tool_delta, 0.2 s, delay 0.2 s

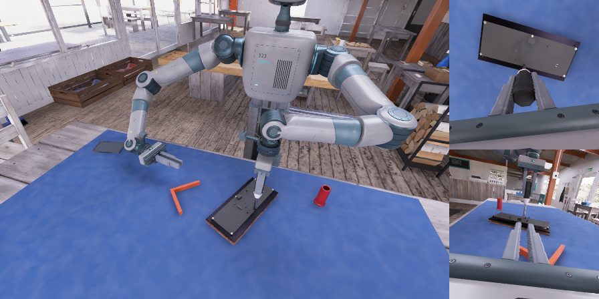R -176 622 698, 89 1 -45, -45 1 -89, 14. L 149 565 524, -1 100 0, 30 0 95, 32. Base. Camera 726, 3 61 79, 100 -4 0

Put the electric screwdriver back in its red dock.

R500499500 L500500493500499500490 B500500500
